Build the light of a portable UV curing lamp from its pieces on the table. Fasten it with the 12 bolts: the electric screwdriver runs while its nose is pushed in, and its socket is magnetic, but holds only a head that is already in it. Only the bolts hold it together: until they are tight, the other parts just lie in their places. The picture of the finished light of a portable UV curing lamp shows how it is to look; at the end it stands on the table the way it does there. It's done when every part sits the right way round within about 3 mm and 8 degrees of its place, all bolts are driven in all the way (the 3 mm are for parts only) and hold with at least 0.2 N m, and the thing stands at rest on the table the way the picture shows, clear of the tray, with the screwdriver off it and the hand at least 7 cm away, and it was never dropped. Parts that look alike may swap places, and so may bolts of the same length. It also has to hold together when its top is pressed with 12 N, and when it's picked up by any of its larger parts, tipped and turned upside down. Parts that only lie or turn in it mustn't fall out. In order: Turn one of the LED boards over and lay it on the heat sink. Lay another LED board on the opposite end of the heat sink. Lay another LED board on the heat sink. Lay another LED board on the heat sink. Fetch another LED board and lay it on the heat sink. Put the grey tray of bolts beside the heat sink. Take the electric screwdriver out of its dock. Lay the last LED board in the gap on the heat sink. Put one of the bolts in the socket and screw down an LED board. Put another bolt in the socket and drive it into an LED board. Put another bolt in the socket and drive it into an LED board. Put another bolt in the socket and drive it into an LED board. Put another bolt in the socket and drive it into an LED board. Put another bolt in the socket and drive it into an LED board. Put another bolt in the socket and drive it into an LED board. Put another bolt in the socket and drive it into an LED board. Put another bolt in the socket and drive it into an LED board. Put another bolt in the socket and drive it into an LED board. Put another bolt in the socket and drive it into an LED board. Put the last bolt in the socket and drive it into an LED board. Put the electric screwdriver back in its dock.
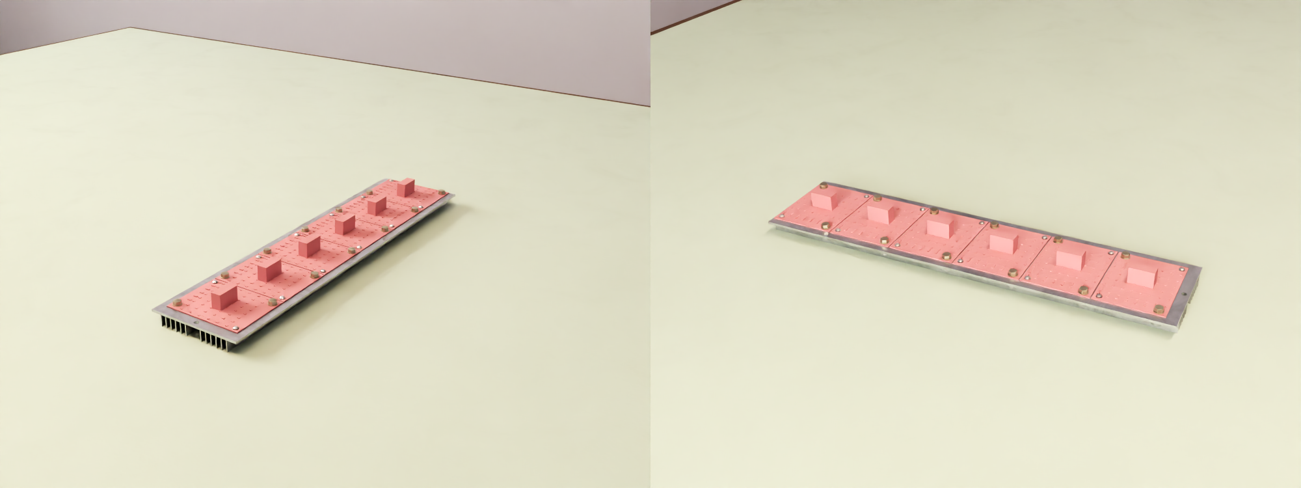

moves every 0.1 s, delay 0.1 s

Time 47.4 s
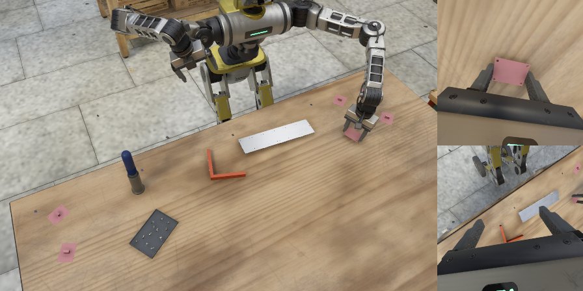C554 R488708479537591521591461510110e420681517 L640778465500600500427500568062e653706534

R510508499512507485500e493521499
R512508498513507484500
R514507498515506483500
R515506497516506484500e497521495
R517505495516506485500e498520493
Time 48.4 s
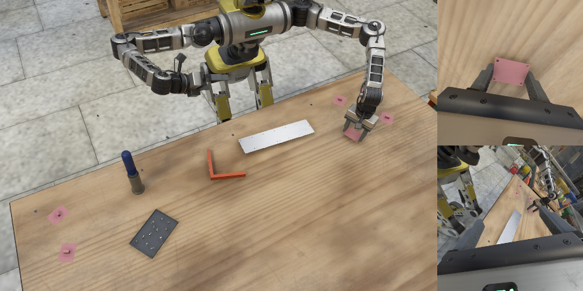C554 R504715475584535543552427457110e416704511 L640778465500600500427500568062e653706534

R523506493519503491500e507514484
R524507493519503493500e508510484
R524508494518503495500e509508484 Le499500499
R524510494517502497500e510508483
R524510494517501498500e510506482
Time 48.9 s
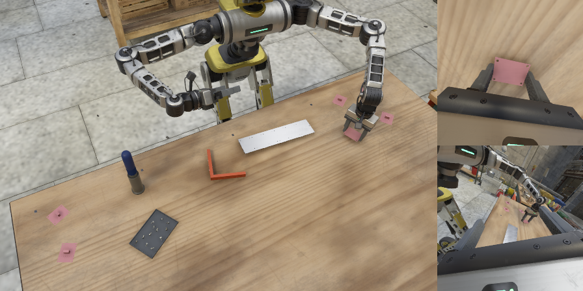C554 R516718472589505545538439431110e421712502 L640778465500600500427500568062e653705534

R524511495516501500500
R523513496515502502500e510503484
R522515497515502503500e510498485 Le499497499
R520515497513502504500e510497486
R518517498512501505500e511497486
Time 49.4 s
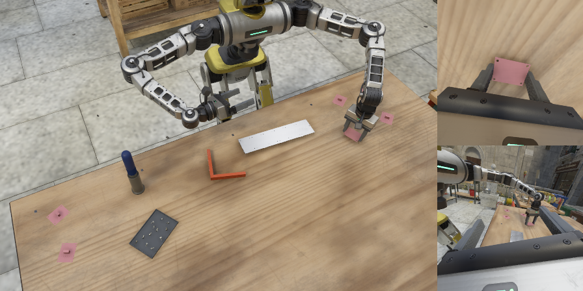C554 R529725469590492542536462415110e426715493 L640778466500600500427500568062e654706534

R516517498511501506500e510496487
R515517498510502506500e509495489
R513516498509502506500
R511515498508502506500e508494491
R508515498507502506500
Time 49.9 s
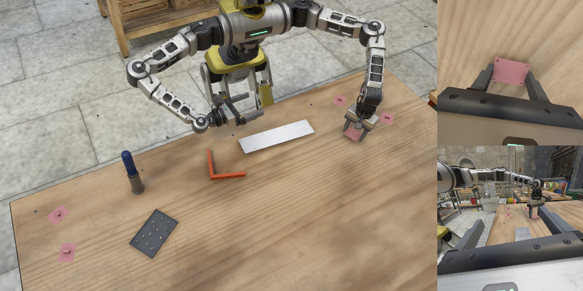C554 R538733468592493538536484408110e432713486 L640778465500600500427500568062e653706534

R507513498505502506500e506493493
R505513499504501505500
R504510499503501504500e505495495
R503509499503501504500
R502505499502501503500
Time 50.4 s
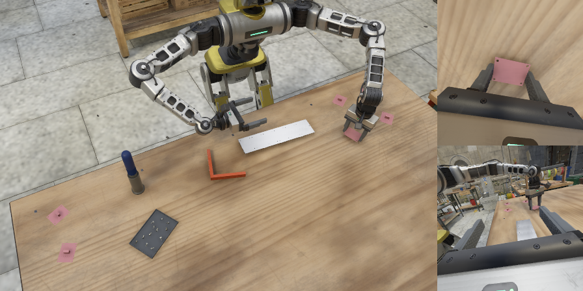C554 R541741467594498535535497406110e435710483 L640778465500600500427500568062e653706534

R501504499
R500502500501500501500
hold
R500500500500500500500
hold
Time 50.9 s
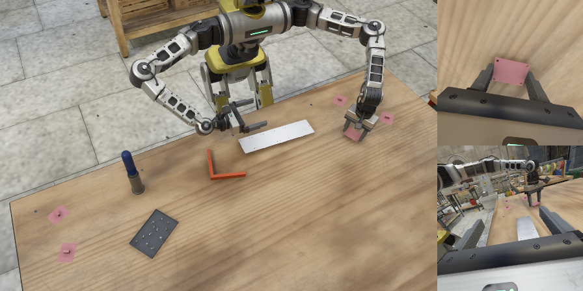C554 R542742467594500534534500406110e436710482 L640778465500600500427500568062e653706534

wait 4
R500500500500500500492
R502500501 L499498500
R505500502500500500479 L499494500
R510500503 L499488500500499500500
R515500505500500500471e509498492 L499483500500498501500
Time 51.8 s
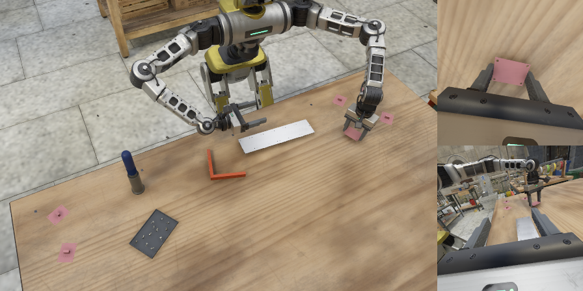C554 R543742467594500534534500406081e436710482 L640777465500600500427500568062e653705534

R520499508 L494480502499493505500
R523499510500500500479 L487479504498486508500
R522500510 L479481504498477513500
R520500508500500500492 L473483504498470518500
R516500505 L470486505500466522500
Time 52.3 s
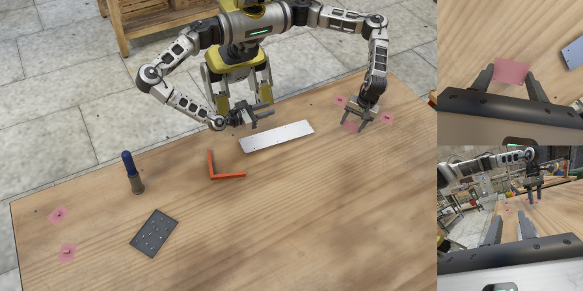C554 R554742471594500534534500406023e442710477 L633766467485599495412489546062e656702539

R511500503 L468487505502465524500
R505500502 L468487505505465526500
L468487505508466527500
L467488506511467528500
L467488506513469529500e505506516
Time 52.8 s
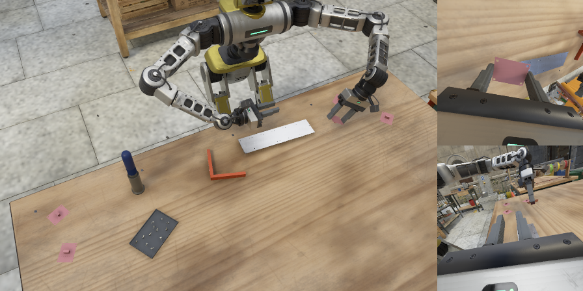C554 R558742473594500534534500406023e445712475 L616759470449584482417447484062e661705549

L466488506515471530500
L466488506518474531500
L466487505520476531500
L467486505521478532500
L467486505523481532500
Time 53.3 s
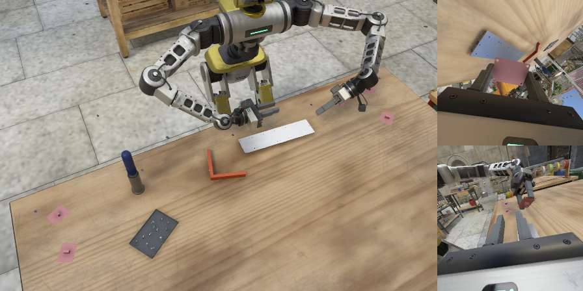C554 R558742473594500534534500406023e445711475 L598752473421555472476431432062e663710556

L468487505524484533500
L467488506525487533500
L467487506526490533500
L468488504524494530500
L469490501520496526500e496517490
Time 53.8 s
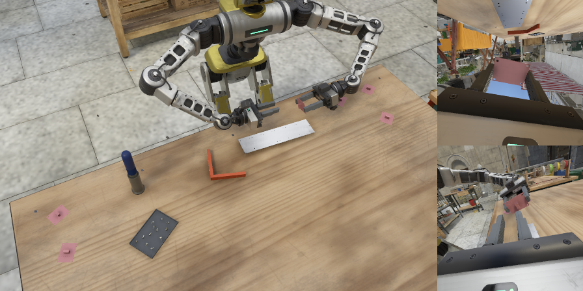C554 R558742473594500534534500406023e445711475 L580745476407517467528474408062e663718558

Re500499499 L473493500514498519500
R500500500 L479495498509499511500
L486497498504500505500
L490499498501500502500
L495500499
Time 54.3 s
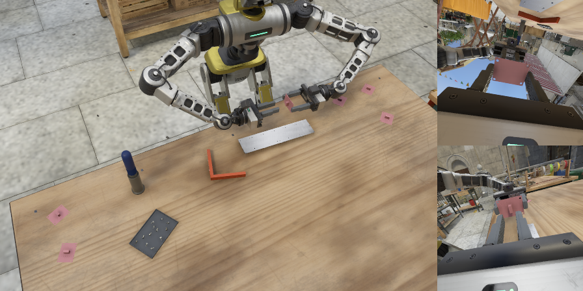C554 R558742473594500534534500406023e445711475 L568742476406500466534500406062e660726552

hold
L500500500
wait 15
R502500500
R505500501
R509501503
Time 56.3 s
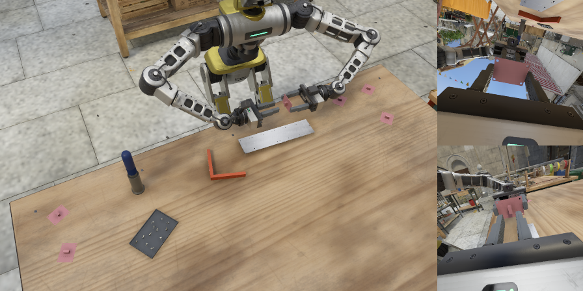C554 R559742473594500534534500406023e445711474 L567742476406500466534500406062e660726552

R513501505
R515500506
R516500506
R513500505
R509500503
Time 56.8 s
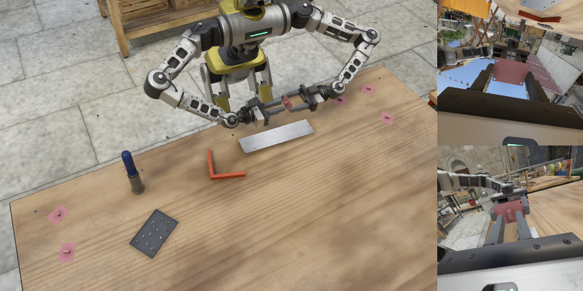C554 R566742475594500534534500406023e450713472 L567742476406500466534500406062e660726552

R505500502
hold
hold
R500500500500500500476
hold
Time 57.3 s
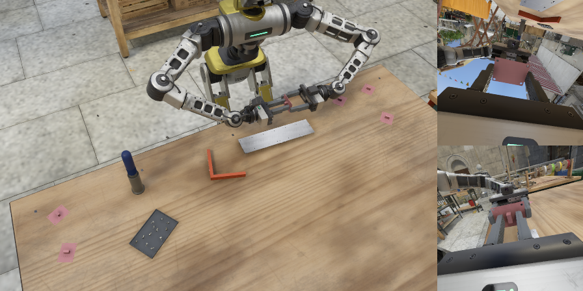C554 R568743476594500534534500406023e452714471 L567742476406500466534500406062e660726552

hold
hold
hold
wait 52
L500500500500500500518
hold
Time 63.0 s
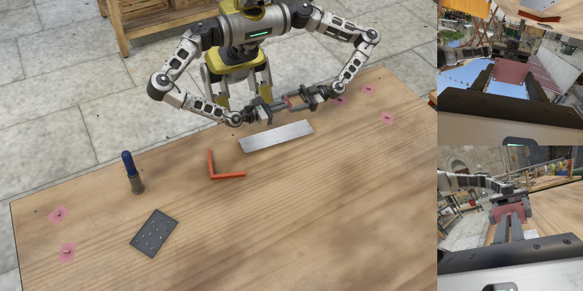C554 R568742476594500534534500406006e452714471 L567742476406500466534500406064e660726552

L500500500
L502500501
L506501503
L512501506501501498500
L519501509502501495500
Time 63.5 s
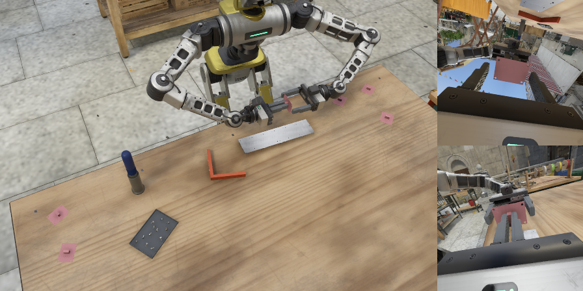C554 R568743476594500534534500406006e452714471 L569742477406500466534500406080e660726553

R499500500499500501500 L526502513503502490500
R497501499499500503500 L531505517505504485500
R493505495497500509500 L535506521507505479500
R487509491494500516500e497465503 L538506525508506474500
R479515487490500526500e498450506 L540506526509506471500
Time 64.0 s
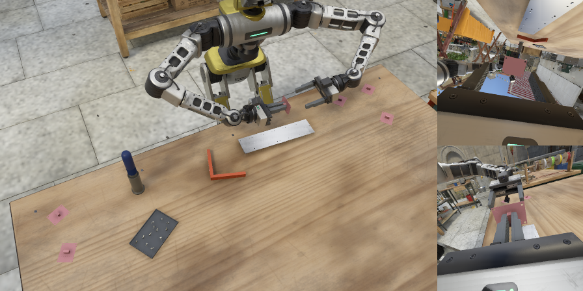C554 R566744474594510534534500406006e451711471 L585744485408528473528500404080e664714563

R472520483487500535500e503440509 L540508524509506470500
R466523479485500541500e514435511 L539507524507507470500
R462525476484500543500e526435512 L539507525507507470500
R462526475483500544500e534446510 L539506525506506469500
R463526476483500544500e539462505 L538506524505506470500
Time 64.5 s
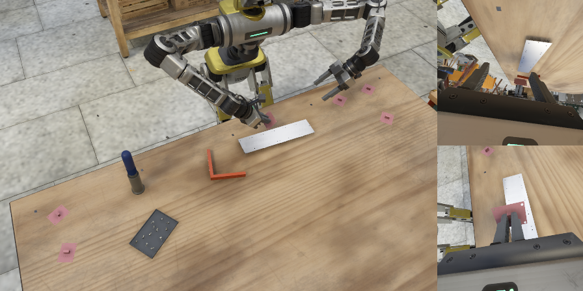C554 R549755464564573524534500406006e455681476 L606748499435575489517500401080e665702573

R466527477484500541500e541477500 L538507525505507470500
R470526479486500536500e542488497 L538507526504507469500
R477524485489500528500e537497495 L536506524503506471500
R484521491492500520500e528503494 L532505521503505475500
R491516496496500511500 L525504515502504480500
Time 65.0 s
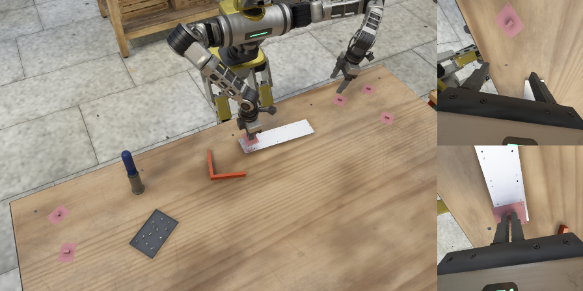C554 R533769454507600502534500406006e475670476 L626751511482598499506500400080e664700578

R497511499e505507494 L516503510501503486500
R500506500500500501500 L508501506501502492500
hold
L501500500
hold
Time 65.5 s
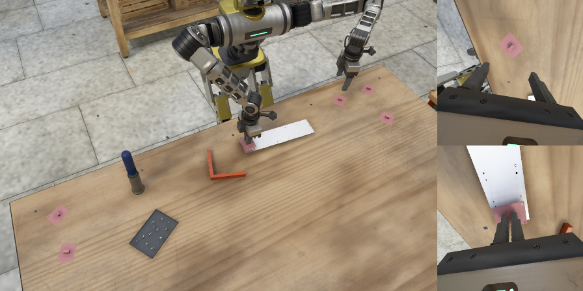C554 R532773454500600500534500406006e479672473 L633752515500600500502500400080e664700580

hold
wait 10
R500501500e497504498
R500502499
R500504499500499500500e496508496
R501504500e495509496
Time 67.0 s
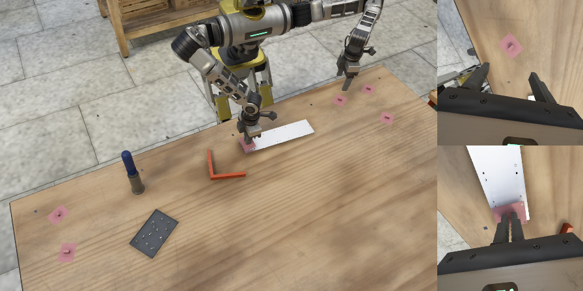C554 R531773454500600500534500406006e479673473 L633752515500600501502501400080e664699580

R500504500
R500504500e496507497
R500504500
R500504500e495508496
R500503500
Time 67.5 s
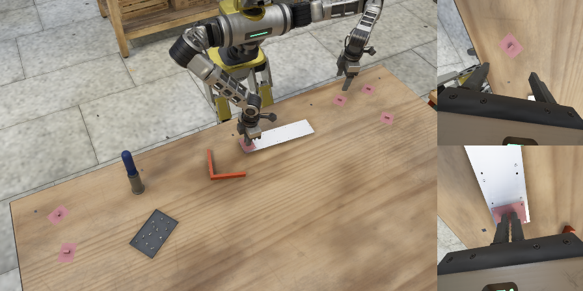C554 R532775454500600500534500406006e477677471 L633752515499600501502501400080e664700580

R500503500e496508497
R500502499
hold
hold
hold
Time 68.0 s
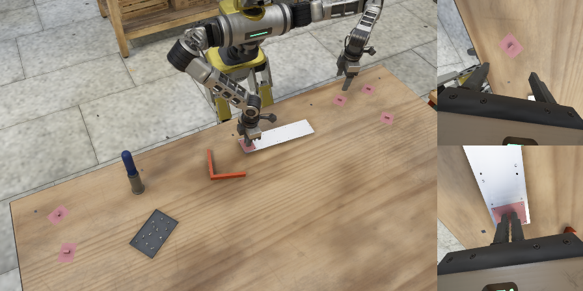C554 R532776454500600500534500406006e475680470 L633752515499600500502501400080e664700580

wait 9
R499502499500500500515
hold
R500501500
hold
R500498500
R500496500e496501500
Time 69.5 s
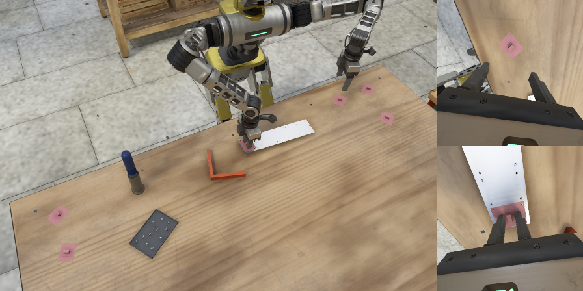C554 R532777453500600500534500406021e475680470 L633752515499600501502501400080e664700580

R500493501e493503500
R500488501e490504500
R501484500e489504501
R501482500e488504501
R500483500e490504500
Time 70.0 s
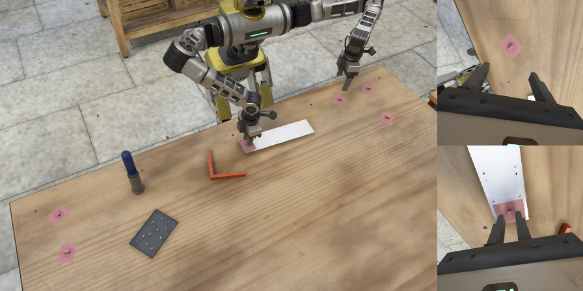C554 R532771453500600500534500406021e471681470 L633752515499600501502501400080e664700580

R500488500e492504500 L500500500
R500494500
hold
R500498499
hold
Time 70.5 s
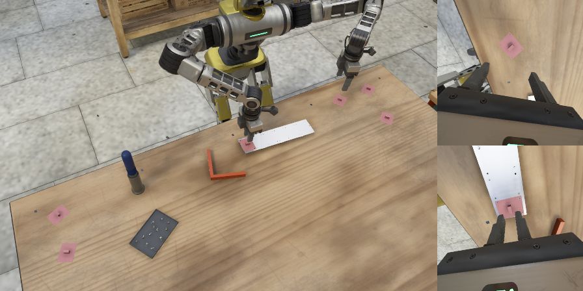C554 R532766454500600500534500406021e467683470 L633752515499600501502501400080e664700580

R500500500
hold
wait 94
L500501500500501500492
L501503501500505500500
L503507501500511500479
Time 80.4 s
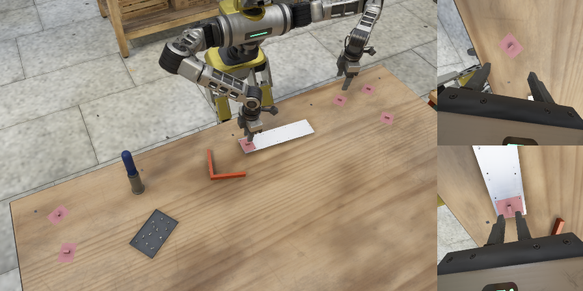C554 R532766453500600500534500406021e467683470 L633752515500600501502501400072e664700580

L506513502500519500500
L509518502500525500480
L510522502500528500500
L510523502499527500493
L507521501499521500500
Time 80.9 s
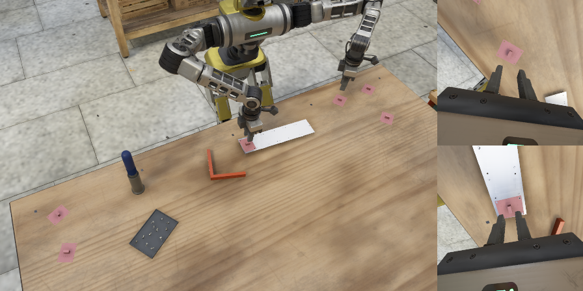C554 R532766453500600500534500406021e467683470 L636760516500600501465501406031e664703582

L504518501500513500500
L502513500500506500500
L501508500
hold
L500501500
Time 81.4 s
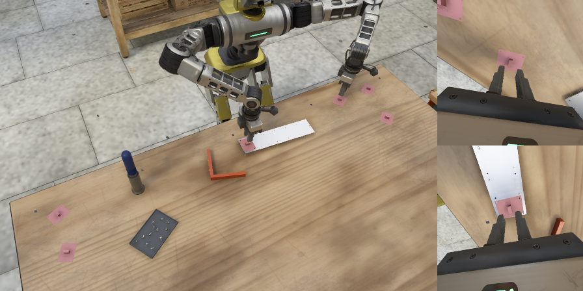C554 R532766453500600500534500406021e467683470 L638769517499600500446500416023e665706583

hold
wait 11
L500503500
L500507500
L500512500
L501515500e500498497
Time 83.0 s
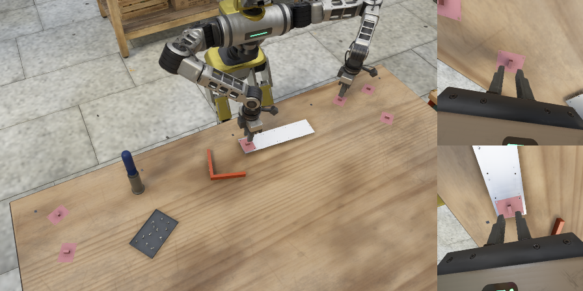C554 R532766453500600500534500406021e467683470 L638770517499600500446500416023e665706583

L501516500
L501515499
L500512500
L500507500e500505499
hold
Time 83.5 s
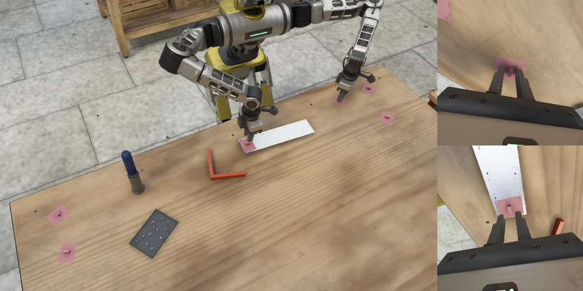C554 R532766453500600500534500406021e467683470 L639778516499600500446500416023e665706581

L500501500
hold
L500500500500499500476
hold
hold
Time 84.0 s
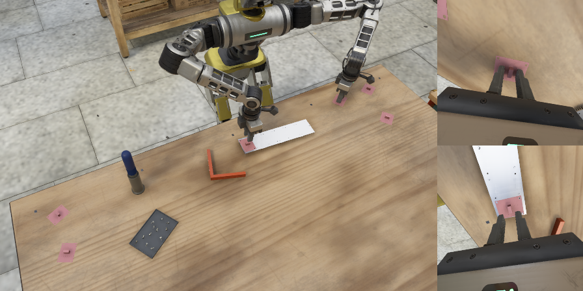C554 R532766453500600500534500406021e467683470 L639779516499600500446500416018e665707582

hold
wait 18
R499500500
R495498501e493502500 L500496500
R489496503e485505501 L500492500
R479494506e474507505 L498486500500502499500
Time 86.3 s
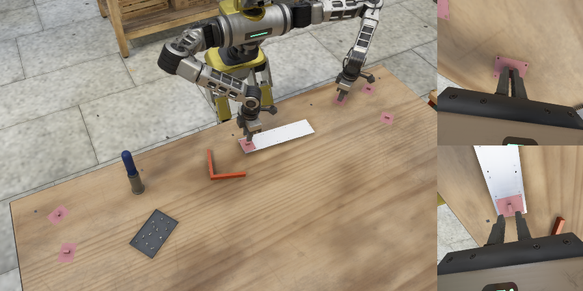C554 R530765454500600500534500406021e466683470 L639778516499600500447500415006e665707582

R471491508 L497483498500504500500
R463488510 L492482493500510500500
R456486511e452512522 L487484487500518500500
R453484511 L479488480500528500500e501491470
R453484511e454517531 L474493475500536500500
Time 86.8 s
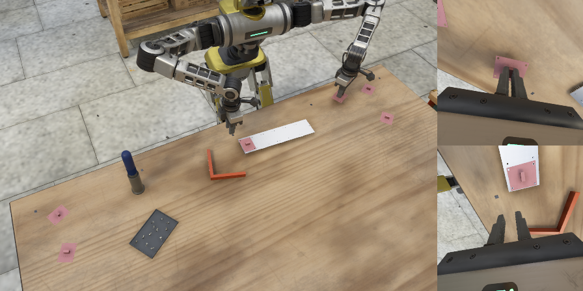C554 R511759459501600500534500406021e447687478 L634769512500600500430500428006e665703578

R458486511500500501500 L469497471500542500500e495489455
R464489510 L466498469500545500500
R474490507 L466497469500546500500
R484494504 L467499471500547501500
R493497502 L467500471499547501500e484494457
